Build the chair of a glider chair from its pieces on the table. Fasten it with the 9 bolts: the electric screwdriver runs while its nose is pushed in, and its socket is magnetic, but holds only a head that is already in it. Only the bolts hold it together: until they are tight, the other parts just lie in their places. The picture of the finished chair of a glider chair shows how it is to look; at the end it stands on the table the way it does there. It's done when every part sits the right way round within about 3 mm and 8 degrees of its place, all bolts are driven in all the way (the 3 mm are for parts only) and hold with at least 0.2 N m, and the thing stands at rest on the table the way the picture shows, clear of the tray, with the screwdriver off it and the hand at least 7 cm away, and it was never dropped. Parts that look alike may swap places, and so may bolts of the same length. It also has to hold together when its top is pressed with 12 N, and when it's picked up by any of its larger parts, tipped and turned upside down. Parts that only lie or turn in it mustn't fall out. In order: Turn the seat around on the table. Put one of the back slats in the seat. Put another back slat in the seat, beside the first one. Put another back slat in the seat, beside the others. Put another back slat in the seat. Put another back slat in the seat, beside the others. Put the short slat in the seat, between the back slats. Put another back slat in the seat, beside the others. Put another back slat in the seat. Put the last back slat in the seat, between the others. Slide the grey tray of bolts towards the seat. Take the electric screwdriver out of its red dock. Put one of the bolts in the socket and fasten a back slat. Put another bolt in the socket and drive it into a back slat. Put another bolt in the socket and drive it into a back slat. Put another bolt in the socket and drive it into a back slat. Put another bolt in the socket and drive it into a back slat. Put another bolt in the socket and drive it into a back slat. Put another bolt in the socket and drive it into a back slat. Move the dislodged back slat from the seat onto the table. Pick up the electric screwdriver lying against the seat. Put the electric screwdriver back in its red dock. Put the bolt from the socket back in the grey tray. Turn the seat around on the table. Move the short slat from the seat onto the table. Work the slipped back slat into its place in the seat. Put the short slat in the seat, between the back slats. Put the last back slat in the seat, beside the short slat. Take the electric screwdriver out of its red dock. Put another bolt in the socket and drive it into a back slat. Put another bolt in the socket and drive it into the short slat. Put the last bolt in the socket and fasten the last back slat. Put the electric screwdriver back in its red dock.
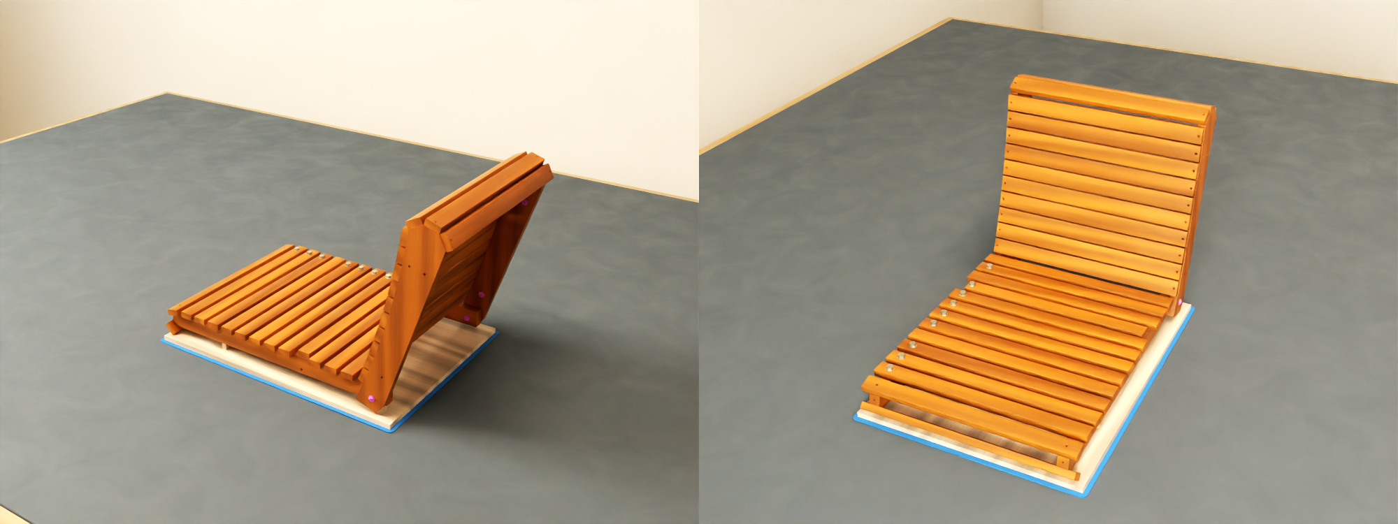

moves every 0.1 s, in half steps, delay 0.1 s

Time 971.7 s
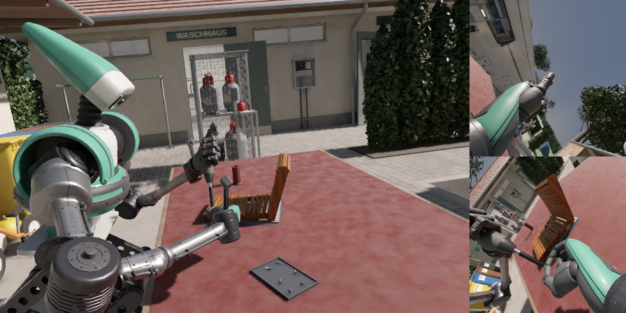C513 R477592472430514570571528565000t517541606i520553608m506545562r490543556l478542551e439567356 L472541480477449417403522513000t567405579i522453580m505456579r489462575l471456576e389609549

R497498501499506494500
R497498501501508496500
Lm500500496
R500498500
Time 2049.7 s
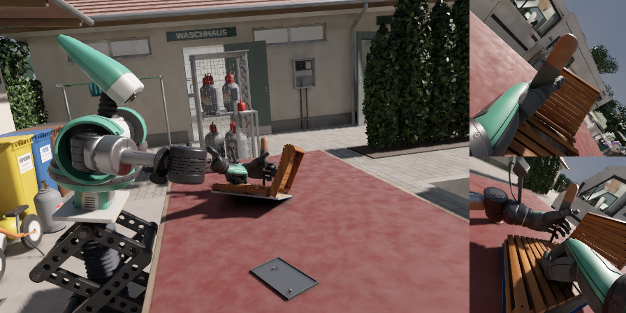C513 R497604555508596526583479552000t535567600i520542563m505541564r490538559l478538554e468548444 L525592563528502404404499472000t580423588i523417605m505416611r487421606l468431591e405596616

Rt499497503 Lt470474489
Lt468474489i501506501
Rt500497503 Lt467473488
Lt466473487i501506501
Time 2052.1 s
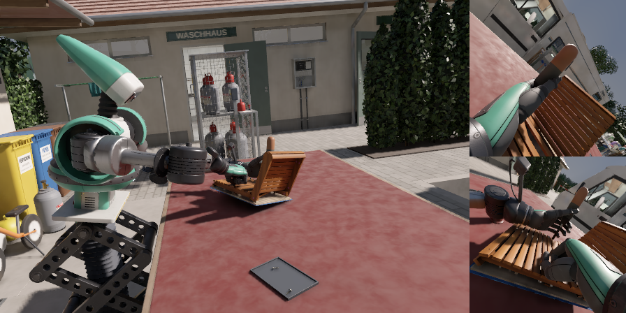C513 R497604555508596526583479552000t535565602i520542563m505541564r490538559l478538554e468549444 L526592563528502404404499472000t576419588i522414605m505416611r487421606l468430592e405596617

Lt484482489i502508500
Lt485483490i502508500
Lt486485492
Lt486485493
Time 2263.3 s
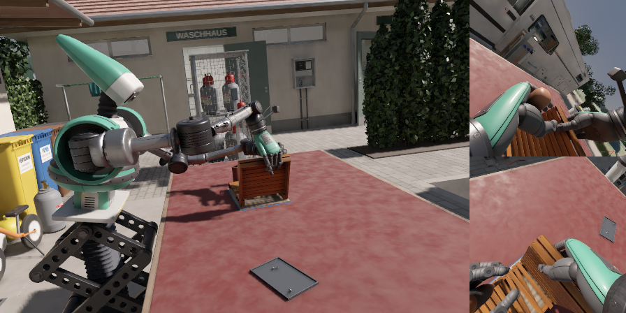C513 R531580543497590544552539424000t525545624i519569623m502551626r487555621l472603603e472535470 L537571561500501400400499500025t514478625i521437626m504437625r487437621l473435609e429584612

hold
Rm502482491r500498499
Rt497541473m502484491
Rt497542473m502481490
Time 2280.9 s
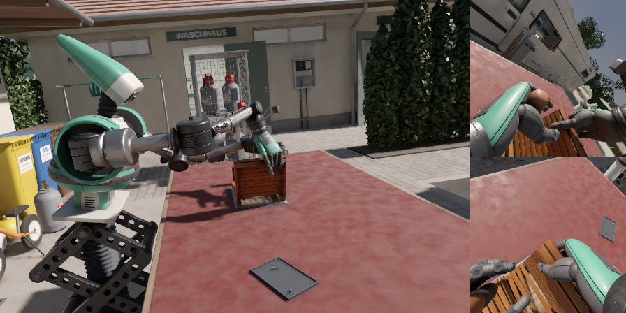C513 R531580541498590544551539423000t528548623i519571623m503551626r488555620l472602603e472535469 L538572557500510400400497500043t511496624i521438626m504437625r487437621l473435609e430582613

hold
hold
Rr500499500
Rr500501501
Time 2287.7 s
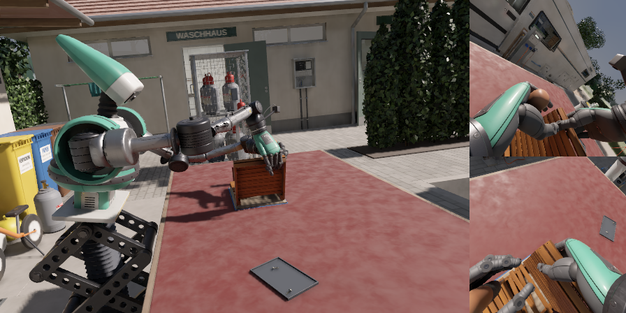C513 R531580542497590544551539423000t529546624i519570623m504551626r488552620l472602603e472535469 L537572555501511401400499499033t514485625i521438626m504437625r487437621l473435609e430582613

Rm502483492r500499500
Rr500500499
hold
Rt494540474m502485492r500499499
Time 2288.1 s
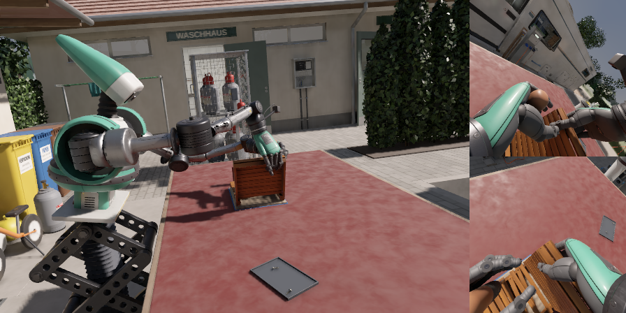C513 R531580542497590544551540423000t529547623i519572623m503551626r488555621l472602603e472535469 L537572555500512401400498500036t513489625i521438626m504437625r487437621l473435609e430582613

Rr501496499 L498502489
Rt494541474m502483491
Rm501482492
Rt494540474m500484492
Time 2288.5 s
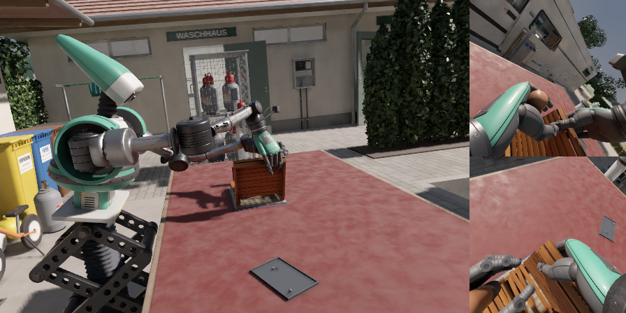C513 R531580542497590544551540423000t529547623i519571623m505552626r488553620l472602603e472535469 L537572555500513401400498499036t512489625i521438626m504437625r487437621l473435609e430582613

Rm502482491
hold
Rt493540475
Lt503480499
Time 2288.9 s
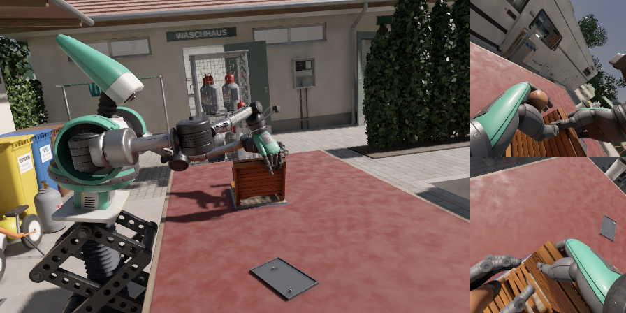C513 R531580542497589545551540424000t530547623i519571623m503550625r488554620l472602603e472535469 L537572555500513401400498499036t512488625i521438626m504437625r487437621l473435609e430581613

Rm503484492 Lt503479500
Rt492542474
hold
Rr501495498 Lt503479500
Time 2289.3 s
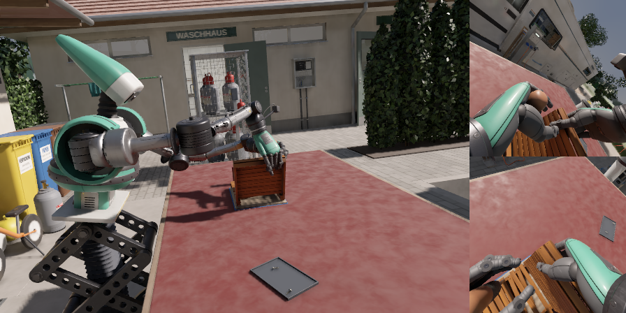C513 R531580542498590544551539423000t530548623i519571623m503550626r487556621l472602603e472535469 L537572555500514401400498500038t512490624i521438626m504437625r487437621l473435609e430581613

Rt493539474m502486492 Lt503477500
Rt493540474m503484492 Lt503477500
L498502484
L498502482498502496500t504475500
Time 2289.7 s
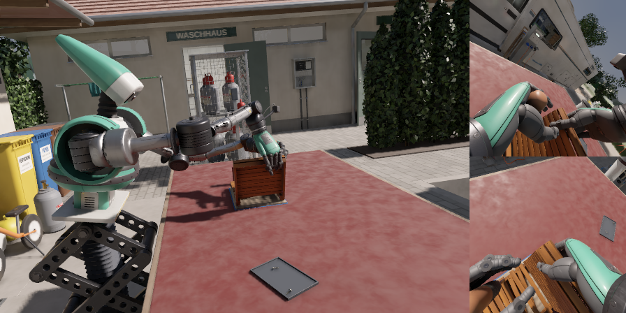C513 R531580542497589545551540424000t530548623i519571623m504552625r488552619l472602603e472535469 L537572555500514401400497499039t512492624i521438626m504437625r487437621l473435609e430581613

Rt493539475 L497502479
L498502477501500496500t503477500
Rt493541474m503485493r501496499 L498502477t504476501
Rt491543473m503486493
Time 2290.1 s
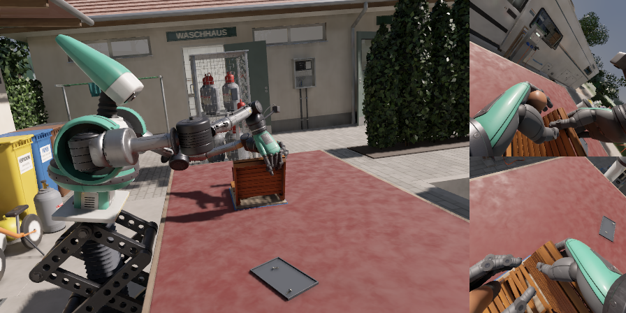C513 R531580542498590544551539423002t532544624i518572623m502551625r487557621l472603603e472535469 L538572554500515401400497499041t512494624i521438626m504437625r487437621l473435609e431581614

Rt492540475m503483492
Rr501495498 Lt504473500
Lt503479500
Rr500499500
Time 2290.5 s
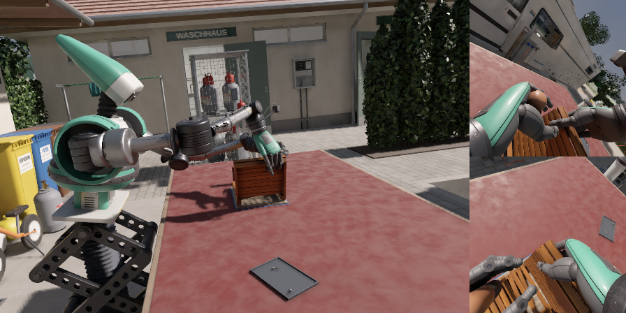C513 R531580541498589545550540423000t530549623i519572623m503552627r488553620l472603603e472535469 L537572553501517401400497499039t512491624i521438626m504437625r487437621l473435609e430581614

hold
hold
Rr500502501 Lt503482499
Rt493539474m502485491
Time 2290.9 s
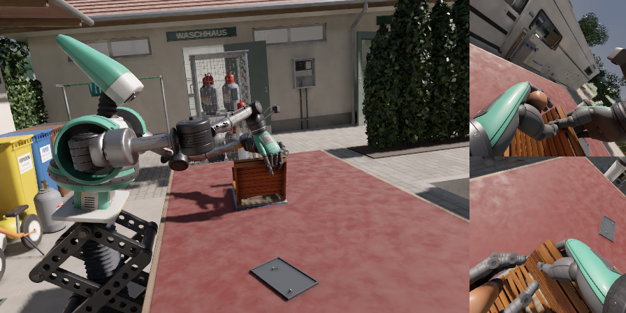C513 R531580542498590544551539423000t530548623i519572623m503551626r488552620l472603603e472535469 L537572553501516401400499499033t512486625i521438626m504437625r487437621l472435609e430581613

Rm502483491r500502501
Rr500501500 Lt502486500
Rr500499499
Rm502484492
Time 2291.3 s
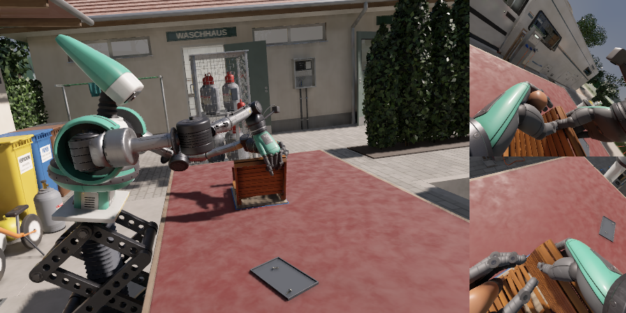C513 R531580542498590544551539423000t529548623i519571623m503550626r488555621l472603603e472535470 L537572553501515401400500499028t513480625i521438626m504437625r487437621l472435609e430581613

Rr500498499
Rr500498499 L498502492497502501500
hold
hold
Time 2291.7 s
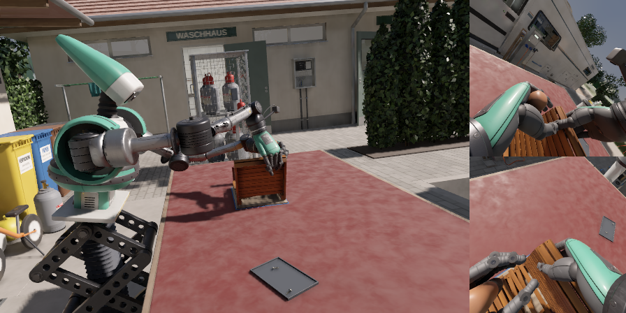C513 R531580542498590544551539423000t529548623i519570623m504550626r488553620l472603603e472535470 L537572553501515401400500499031t513484625i521438626m504437625r487437621l472435609e431581613

hold
hold
hold
hold
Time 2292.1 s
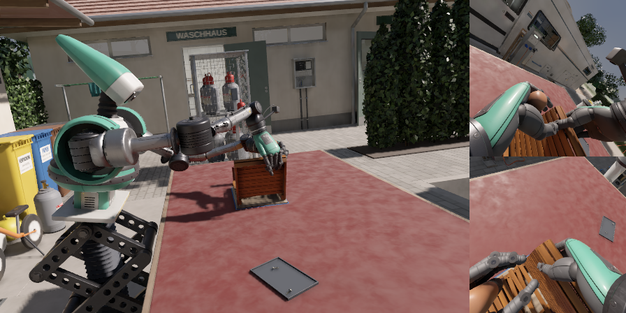C513 R531580542498590544551539423000t529548623i519570623m504550626r488552619l472603603e472535469 L537572553500516401400500500032t513484625i521438626m504437625r487437621l472435609e431581613

hold
hold
hold
hold
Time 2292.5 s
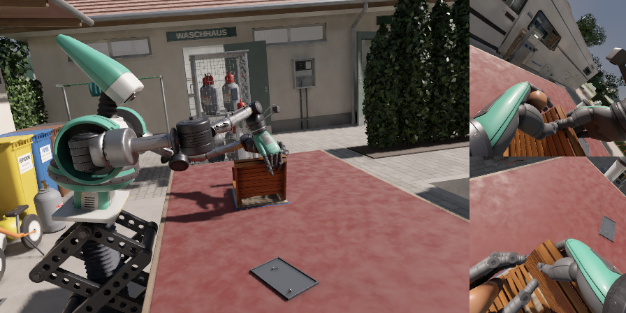C513 R531580542498590544551539423000t529547623i519571623m504550626r488552619l472602603e472535469 L537572553500516401400500500032t513485625i521438626m504437625r487437621l472435609e431581613

hold
hold
hold
hold
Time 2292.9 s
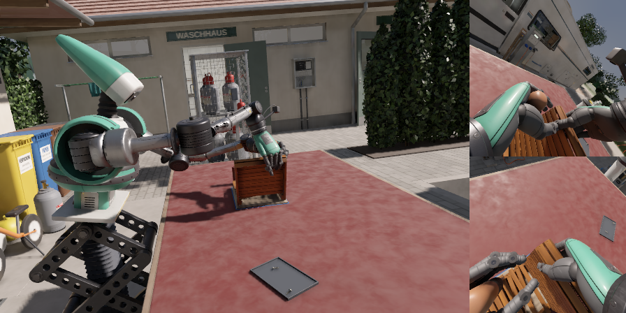C513 R531580542498590544551539423000t529547623i519571623m504550626r488552619l472602603e472535469 L537572553500516401400500500030t513483625i521438626m504437625r487437621l472435609e431581613

hold
hold
hold
hold
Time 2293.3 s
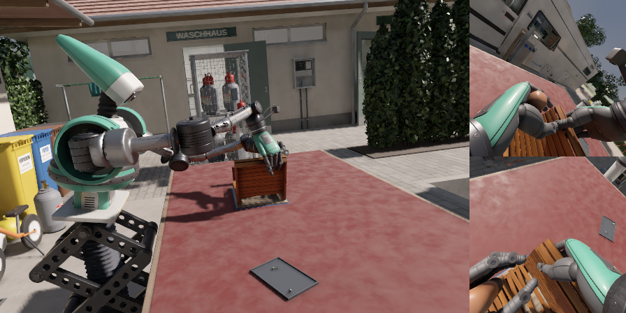C513 R531580542498590544551539423000t529547623i519570623m504550626r488552619l472603603e472535469 L537572553500515401400500500030t513483625i521438626m504437625r487437621l472435609e431581613

hold
hold
hold
hold
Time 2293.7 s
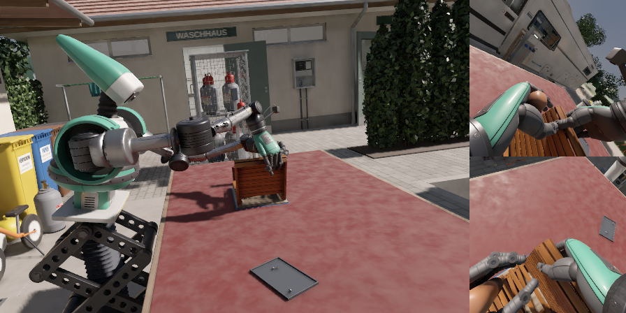C513 R531580542498590544551539423000t529547623i519570623m504550626r488552619l472602603e472535469 L537572553500516401400500500032t513484625i521438626m504437625r487437621l472435609e431581613

Rt494540475m502483491
hold
Rt494540474m502486492
Rt494540474m503484491
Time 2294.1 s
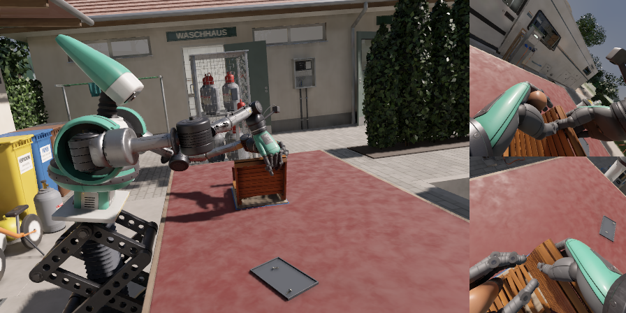C513 R531580542498590544551539423000t529548623i519571623m503550626r488552619l472602603e472535469 L537572553500516401400500500031t513483625i521438626m504437625r487437621l472435609e431581613

Rm503484492
hold
hold
hold
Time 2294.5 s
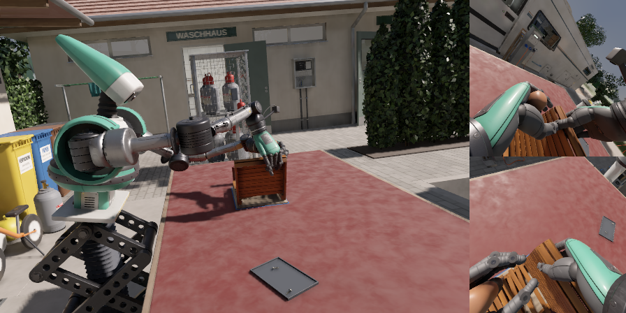C513 R531580542498590544551539423000t529548623i519571623m503549626r487554620l472603603e472535470 L537572553500516401400500500030t513482625i521438626m504437625r487437621l472435609e431581613

hold
hold
hold
hold
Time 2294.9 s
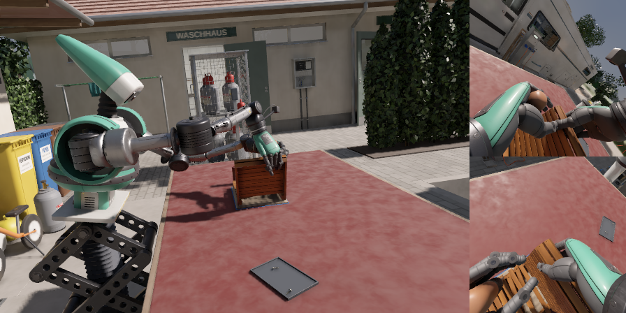C513 R531580542498590544551539423000t529548623i519571623m503550626r488553619l472603603e472535469 L537572553500515401400500500029t513482625i521438626m504437625r487437621l472435609e431582613

hold
hold
hold
hold
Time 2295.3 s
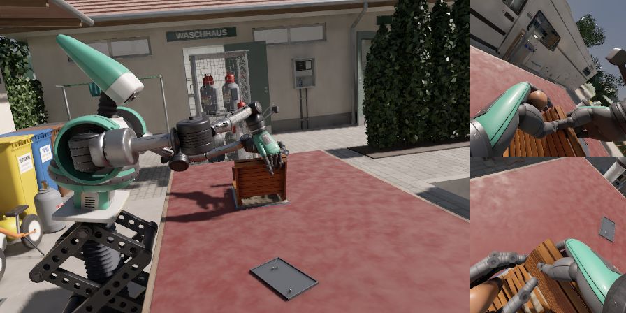C513 R531580542498590544551538423000t529548623i519570623m503550626r488552619l472603603e472535470 L537572553500515401400501500028t514480625i521438626m504437625r487437621l472435609e431582613

hold
hold
hold
hold
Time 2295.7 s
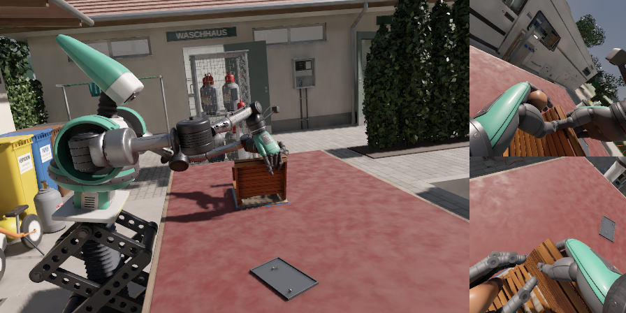C513 R531580542498590544551539423000t529548623i519570623m503550626r488552619l472603603e472535470 L537572553501515401400501500027t514480625i521438626m504437625r487437621l472435609e431582613

hold
hold
hold
hold
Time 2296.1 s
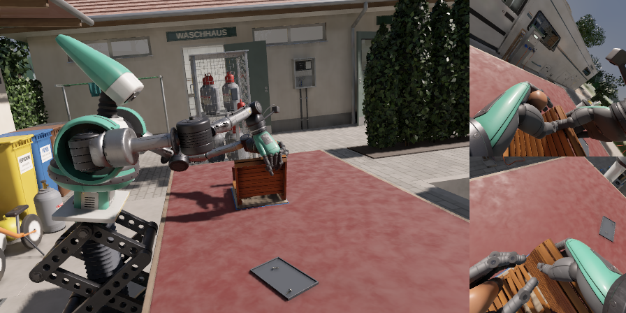C513 R531580542498590544551539423000t529547623i519571623m503550626r488553619l472603603e472535469 L537572553500515401400500500028t514481625i521438626m504437625r487437621l472435609e431582613

L498502492
hold
hold
hold
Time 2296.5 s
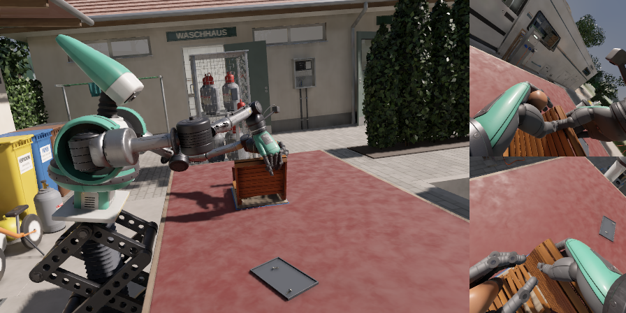C513 R531580542498590544551539423000t529548623i519570623m503550626r488552619l472603603e472535469 L537572553501515401400501500027t514479625i521438626m504437625r487437621l472435609e431582613

hold
hold
hold
L498504492
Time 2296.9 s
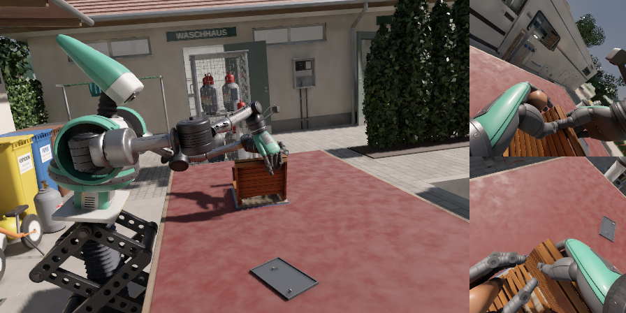C513 R531580542498590544551539423000t529548623i519571623m503550626r488552619l472603603e472535469 L537572553500515401400501500029t513481625i521438626m504437625r487437621l472435609e431582613

Rm503484491
L498502492
hold
hold
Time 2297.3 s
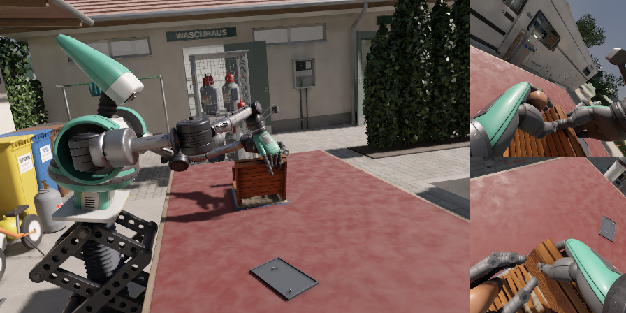C513 R531580542498590544551539423000t529548623i519570623m503550626r488553620l472603603e472535469 L537572553500515401400500500030t514482625i521438626m504437625r487437621l472435609e431582613

L498504492
Rm503485492
hold
hold
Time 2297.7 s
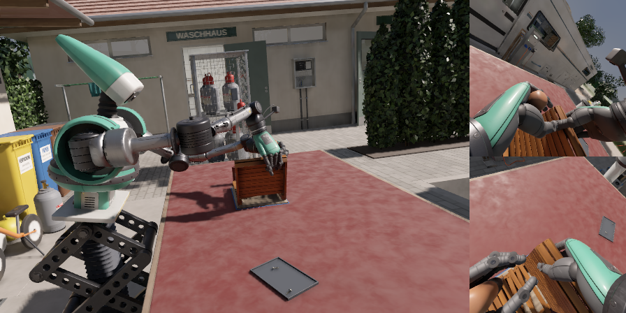C513 R531580542498590544551539423000t529548623i519571623m503550626r487554620l472603603e472535469 L537572553500515401400500500029t514482625i521438626m504437625r487437621l472435609e431582613

L498502492
hold
hold
hold
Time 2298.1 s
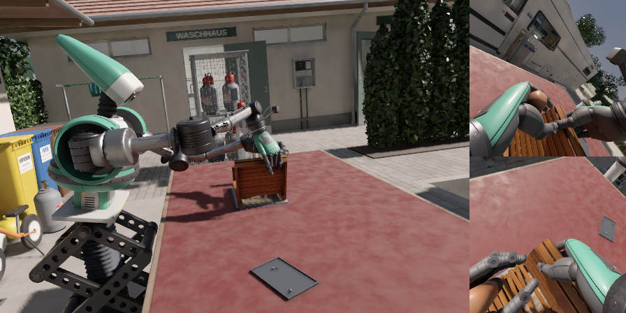C513 R531580542498590544551539423000t529547623i519571623m503550626r487554620l472603603e472535469 L537572553500516401400500500032t513485625i521438626m504437625r487437621l472435609e431581613

hold
L499504487499500502500
L498504484501500503500
L498504482
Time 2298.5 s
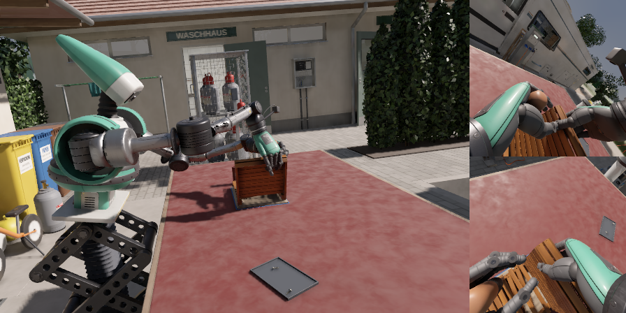C513 R531580542498590544551539423000t529548623i519570623m503550626r488553620l472603603e472535470 L538572553501516401400500499030t513482625i521438626m504437625r487437621l472435609e431582613

L498504482502502501500
hold
hold
L497504483
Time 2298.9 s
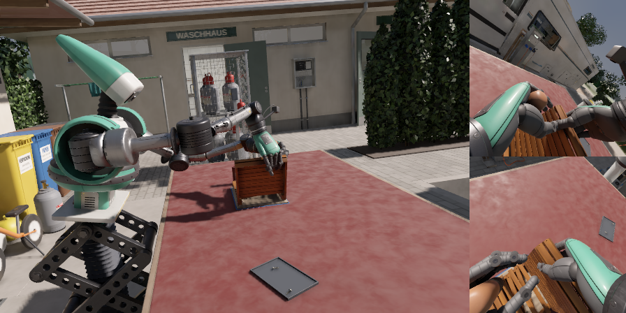C513 R531580542498590544551538423000t529547623i519571623m503550626r487553620l472603603e472535469 L538572552501517401400500499030t514482625i521438626m504437625r487437621l472435609e431581613

hold
Rm503484491
L497502486
Rm503484492
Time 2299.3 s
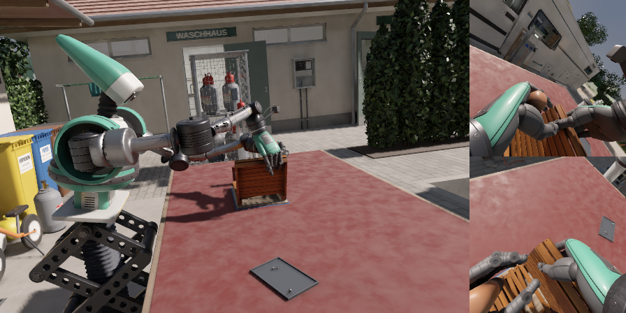C513 R531580542498590544551539423000t529547623i519572623m503550626r487553620l472603603e472535469 L537572552501518402400500499032t513485625i521438626m504437625r487437621l472435609e431581613

hold
Rt494539474m503486492 L497504486
Rt494540474m503484491
Rt494539474m503486492
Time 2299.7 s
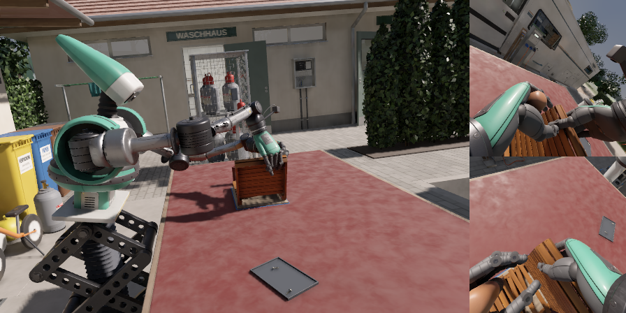C513 R531580542498590544551539423000t528548623i519571623m502550626r487553620l472602603e472535469 L537572552501518402400500499037t512489624i521438626m504437625r487437621l472435609e431581613

Rt494540474m503484492
hold
Rt494540474
Rm502483491
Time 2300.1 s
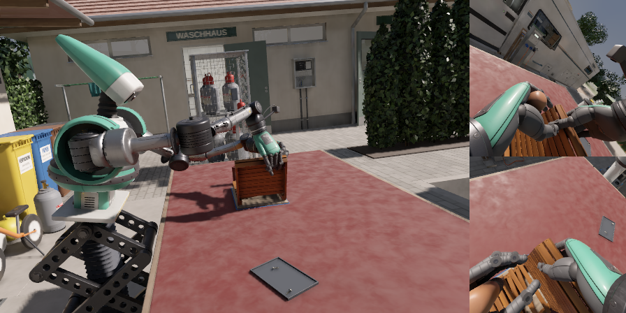C513 R531580542498590544551539423000t528548623i519571623m503551626r488552619l472603603e472535469 L537572552501518402400500499035t512488625i521438626m504437625r487437621l472435609e431581613

hold
hold
hold
hold
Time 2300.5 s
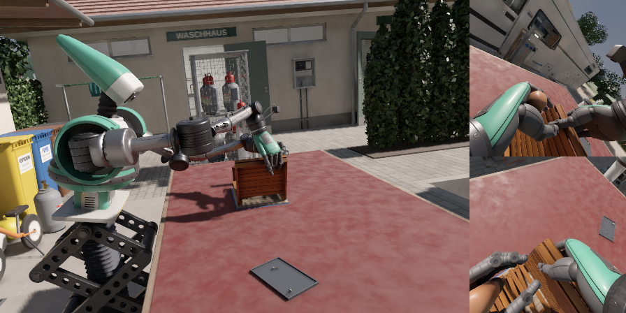C513 R531580542498590544551539423000t528548623i519571623m503551626r488552619l472603603e472535469 L537572552501518402400500499036t512488625i521438626m504437625r487437621l472435609e431581613

L498504484
L498504482502502501500
L497506479
L496504476503502499500
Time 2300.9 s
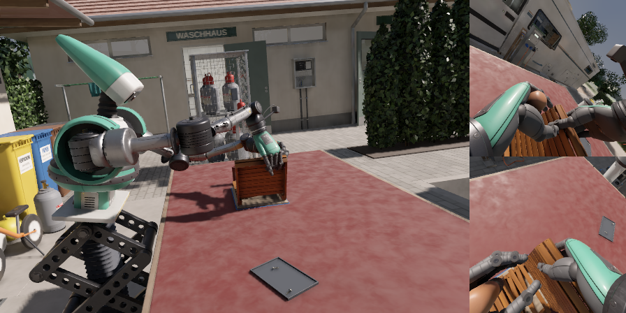C513 R531580542498590544551539423000t528548623i519572623m503551626r488552619l472603603e472535469 L538572552500518402400499499037t512490624i521438626m504437625r487437621l472435609e431581613

hold
hold
hold
hold
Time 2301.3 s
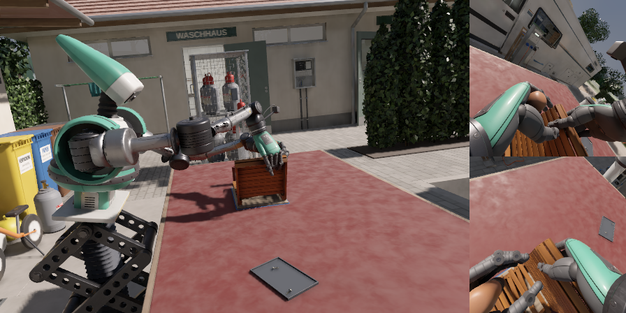C513 R531580542498590544551538423000t528548623i519572623m503551626r488552619l472603603e472535469 L538573551500520402400499500039t512491624i521438626m504437625r487437621l472435609e431580613

hold
hold
hold
hold
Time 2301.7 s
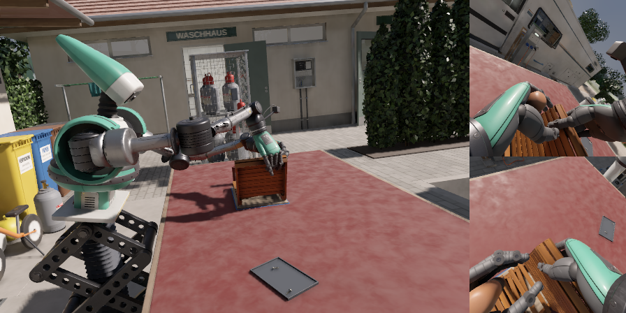C513 R531580542498590544551539423000t528548623i519571623m503551626r488552619l472603603e472535469 L538573551500520402400499500040t512493624i521438626m504437625r487437621l472435609e431580613

hold
hold
hold
hold
